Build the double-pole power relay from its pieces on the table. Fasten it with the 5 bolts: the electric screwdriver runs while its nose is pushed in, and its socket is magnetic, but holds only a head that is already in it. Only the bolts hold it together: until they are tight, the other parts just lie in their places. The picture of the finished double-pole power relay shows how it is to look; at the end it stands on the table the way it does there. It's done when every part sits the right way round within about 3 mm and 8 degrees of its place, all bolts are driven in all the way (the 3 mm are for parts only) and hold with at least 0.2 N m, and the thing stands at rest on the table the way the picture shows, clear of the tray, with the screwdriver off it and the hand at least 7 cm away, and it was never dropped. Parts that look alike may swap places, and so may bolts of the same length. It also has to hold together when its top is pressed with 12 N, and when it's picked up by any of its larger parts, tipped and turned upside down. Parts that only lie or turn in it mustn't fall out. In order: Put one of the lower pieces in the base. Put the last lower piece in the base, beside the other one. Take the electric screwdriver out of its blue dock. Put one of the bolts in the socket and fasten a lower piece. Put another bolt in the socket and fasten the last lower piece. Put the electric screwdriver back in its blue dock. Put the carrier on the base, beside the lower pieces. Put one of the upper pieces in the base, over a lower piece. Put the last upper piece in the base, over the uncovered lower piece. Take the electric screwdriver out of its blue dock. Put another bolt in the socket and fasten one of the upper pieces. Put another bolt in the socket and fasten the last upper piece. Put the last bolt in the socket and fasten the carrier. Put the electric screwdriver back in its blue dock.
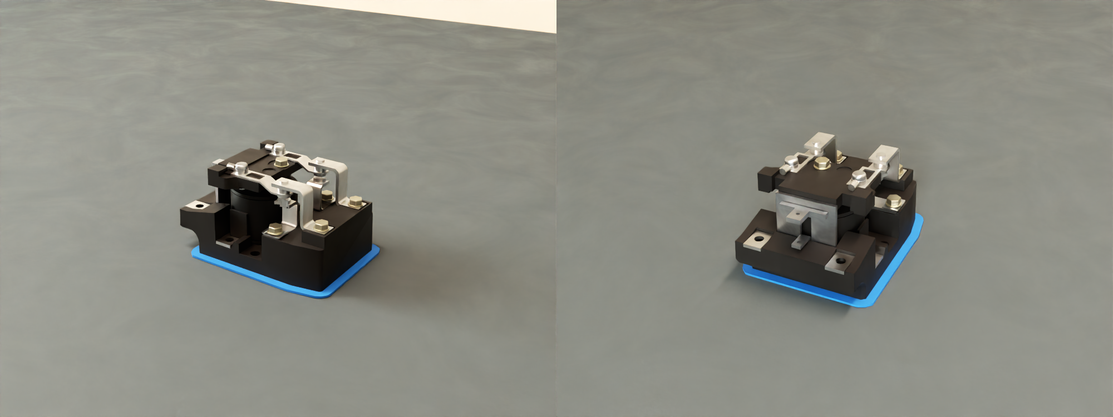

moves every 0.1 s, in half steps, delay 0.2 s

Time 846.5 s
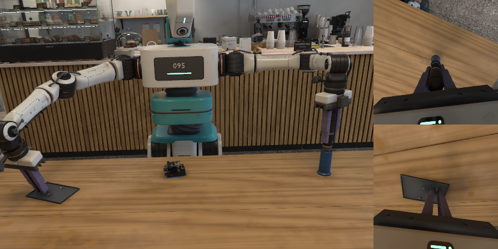C520 R370641478510594533404501528012e383558527 L620611497499600500587501549030e627551571

hold
hold
hold
R499502498496498501500
R497502497488492502500
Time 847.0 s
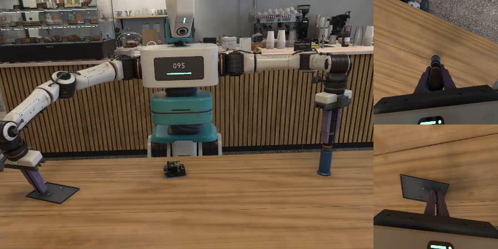C520 R369641479510594533404501528005e383558527 L620611497499600500587501549030e627551571

R497502497482488502500
R496502495482486502500e460468537
R498502494482486502500 Le500500500
R499502496482488502500
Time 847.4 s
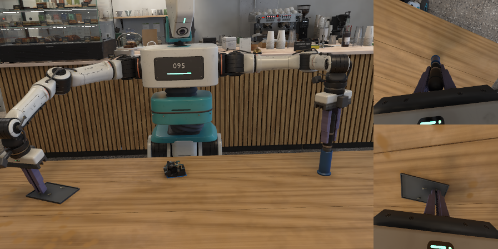C520 R369641478507596526403501523005e376554532 L620611497499600500587501549030e627551571

R497502499484488502500
R497500497484486502500
R497502499482486502500
R499504498482488502500
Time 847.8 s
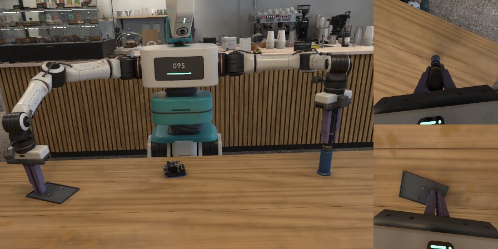C520 R369641477503599512401501512005e369550541 L620611497499600500587501549030e627551571

R500504500488492502500e487492524
R502502499496496499497 Le500500500
Re500500500
R500502500500500500500 Le500492500
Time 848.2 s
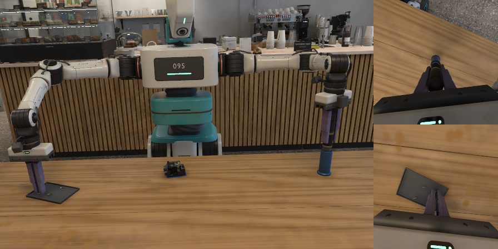C520 R368642477500600500400500503005e364548548 L620611497499600500587501549030e627552571

R499502503501500502504e498506501
R499502498500500500504
R498502501
hold
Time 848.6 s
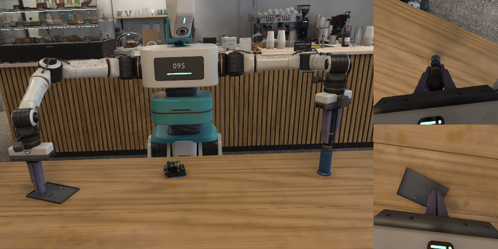C520 R369642477500600500400500502002e364548548 L620611497499600500587501549030e627551571

hold
hold
hold
hold
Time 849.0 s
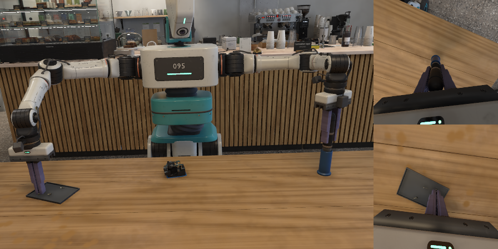C520 R369642477500600500400500502002e364548548 L620611497499600500587501549030e627551571

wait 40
R500500500 L500498500
R500492500 L498486501
R502482499 L497470499
R511472500501494496500 L499444498
R523470505503488490500 L501428497
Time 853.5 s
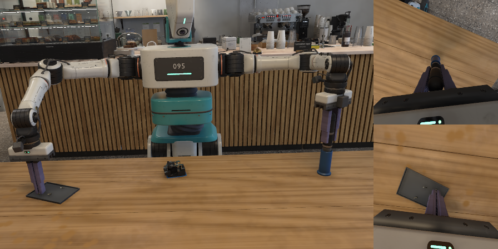C520 R368641477500600500400500502002e364548548 L620610497499600501587501549030e627551571

R539474508505480483500 L501418497
R552482509505472479500 L497416497e494474483
R563484512505466473500 L485422499
R570482513504462469500 L465438497
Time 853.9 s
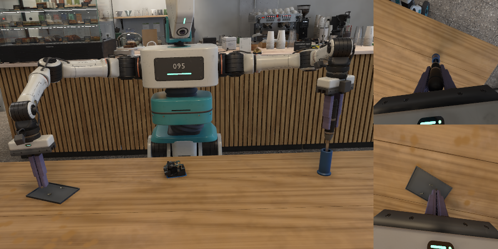C520 R374635478507600502400507493002e363547549 L620596497499600500587501549030e626548568

R572484513501462468500 L437466495
R574482512497464467500 L413486493
R574484512494464466500 L403496496e490486478
R574486512490466465500e501512497 L399500497
